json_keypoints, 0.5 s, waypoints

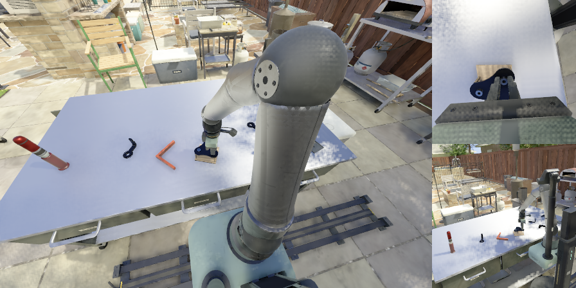R 407 52 82, -2 0 -100, -94 34 1, 16. Base. Head -13 52. Camera 6 133 651, 60 -14 -78, -23 -97 0
{"arm": {"points": [408.8, 51.8, 201.9, 423.7, 45.7, 81.7, 390.2, 57.7, 82.2]}, "base": [0.0, 0.0, 0.000], "head": [-0.234, 0.902]}

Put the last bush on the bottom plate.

{"arm": {"points": [408.8, 51.0, 198.7, 420.6, 46.0, 78.5, 393.5, 55.7, 78.9]}}
